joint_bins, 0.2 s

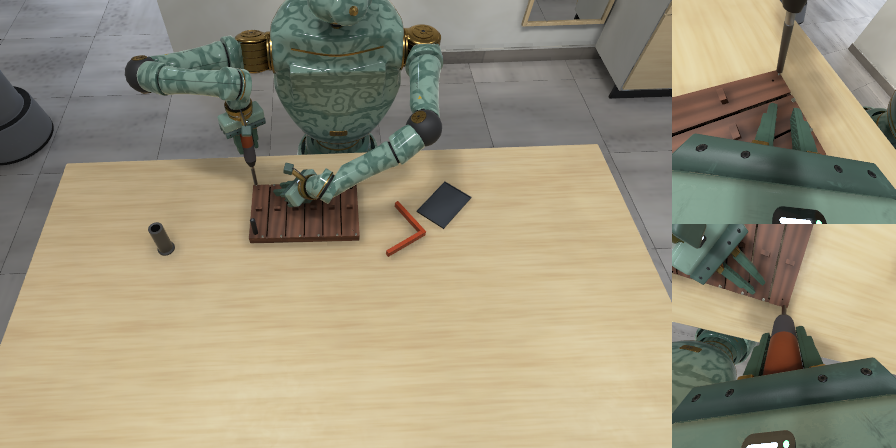R joints 123 65 -85 134 -114 123 -2, 391 -253 195, 0 0 -100, 50 -87 0, 34. L joints 105 0 -114 77 -38 50 -99, 425 -176 46, -46 -66 -60, -82 57 0, 20. Torso joints 184. Base. Camera 1361 -21 1190, -58 0 -82, 2 100 -1

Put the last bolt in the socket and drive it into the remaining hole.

128 128 128 128 128 128 128 0 128 128 128 128 128 128 128 47 128 128 128 128
